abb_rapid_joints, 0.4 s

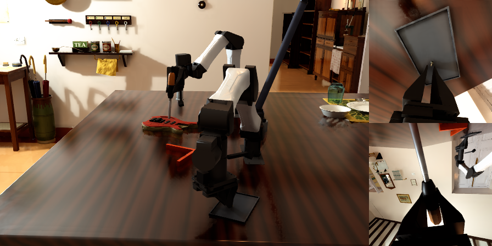R joints 29 3 133 -43 43 -5, 384 18 937, 25 97 -4, -97 24 -5, 27. L joints -70 48 60 73 91 -35, 178 711 780, -2 -1 -100, -58 81 1, 14. Camera 263 1599 1262, 4 -96 -28, -100 -4 1
T_ROB_R: MoveAbsJ [29.1,3.2,133.5,-43.4,43.4,-5.4], vmax, fine, tool0;
T_ROB_R: g_MoveTo 27.3;
T_ROB_L: MoveAbsJ [-70.2,47.8,60.3,72.8,91.0,-34.6], vmax, fine, tool0;
T_ROB_L: g_MoveTo 14.2;

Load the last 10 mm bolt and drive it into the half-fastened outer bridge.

T_ROB_R: g_MoveTo 16.9;
T_ROB_L: MoveAbsJ [-70.2,47.8,58.2,74.7,91.0,-34.6], vmax, fine, tool0;
